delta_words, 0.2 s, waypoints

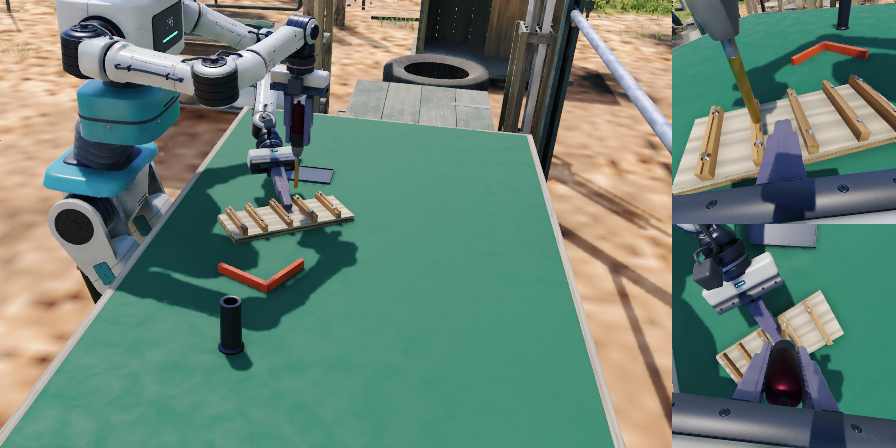R -54 642 1624, 0 100 0, 97 0 -24, 33. L -74 807 1605, 30 45 -84, -94 0 -34, 0. Base. Camera 1598, 3 47 88, 100 -6 0

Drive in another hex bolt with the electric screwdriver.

R right 2 up 2 away 4 tipaway 0 close 33 L left 1 down 11 away 2 tipaway 1 tipleft 1 B500500500
